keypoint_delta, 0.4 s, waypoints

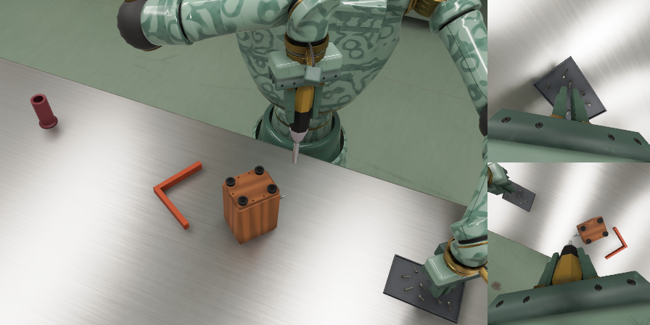R 105 609 607, 4 99 -13, -97 0 -25, 33. L 392 899 406, 1 100 0, -96 1 -29, 9. Base. Camera 933, 0 78 63, 100 0 0

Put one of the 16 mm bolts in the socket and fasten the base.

R500499500468500492532500509 L501518496496501498505501501 B500500500
